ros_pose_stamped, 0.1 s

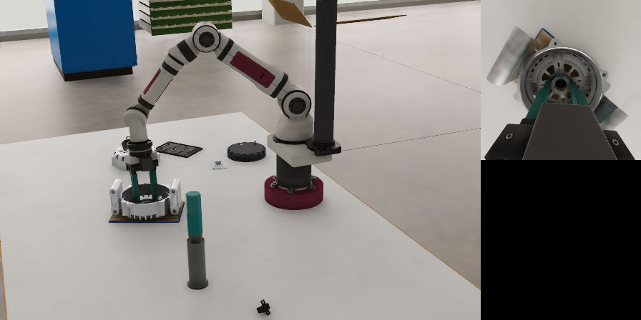R 414 -77 793, -1 11 -99, 99 17 1, 39. Camera 748 1583 1561, -32 -87 -36, -93 36 -2
pose: {position: {x: 0.4144, y: -0.0767, z: 0.7929}, orientation: {x: -0.643, y: -0.764, z: -0.039, w: 0.041}}
gripper: {position: 0.0393}

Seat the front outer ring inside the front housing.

pose: {position: {x: 0.4135, y: -0.0771, z: 0.7929}, orientation: {x: -0.643, y: -0.764, z: -0.039, w: 0.041}}
gripper: {position: 0.0543}
